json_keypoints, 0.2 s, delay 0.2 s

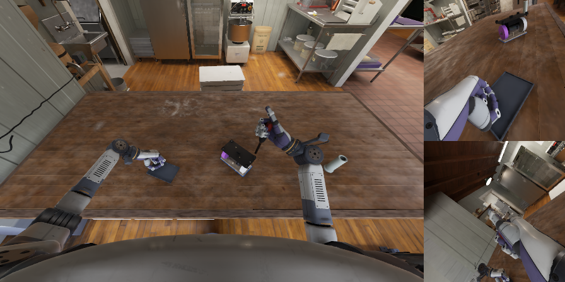R 476 -151 326, -11 98 18, 98 8 15, 0, tips 68 94 80, 21 40 74, 5 33 60, -12 30 57, -27 39 69. L 479 284 7, -30 -21 -93, -62 79 2, 0, tips 18 -41 105, 19 -53 107, 7 -45 63, -10 -43 56, -22 -42 51. Base. Head 0 52. Camera 125 0 697, 61 0 -79, 0 -100 0
{"right": {"points": [489.5, -268.3, 304.0, 466.5, -151.8, 324.1, 486.2, -150.2, 327.2], "thumb": [67.7, 94.2, 79.6], "index": [21.3, 39.6, 73.9], "middle": [5.2, 32.6, 59.9], "ring": [-11.5, 30.1, 56.8], "little": [-27.4, 39.5, 69.0]}, "left": {"points": [514.8, 309.7, 118.9, 473.2, 291.9, 7.3, 485.6, 276.2, 7.0], "thumb": [18.2, -40.6, 105.5], "index": [19.1, -53.1, 107.2], "middle": [6.7, -44.9, 62.9], "ring": [-9.9, -43.3, 55.9], "little": [-22.3, -41.7, 50.6]}, "base": [0.0, 0.0, 0.000], "head": [-0.001, 0.909]}

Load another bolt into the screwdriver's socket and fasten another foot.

{"right": {"points": [477.8, -201.9, 314.9, 432.0, -90.5, 314.1, 450.8, -84.5, 317.6], "thumb": [64.5, 95.9, 79.9], "index": [21.4, 39.6, 70.9], "middle": [5.3, 34.8, 56.9], "ring": [-11.6, 31.4, 54.0], "little": [-27.5, 40.0, 67.5]}, "left": {"points": [513.7, 253.8, 128.2, 469.7, 239.3, 17.1, 479.6, 221.9, 17.2], "thumb": [19.3, -54.6, 96.5], "index": [22.3, -39.1, 96.2], "ring": [-10.0, -43.4, 55.8], "little": [-22.1, -41.7, 50.5]}, "base": [0.0, -0.2, 0.000], "head": [-0.002, 0.908]}
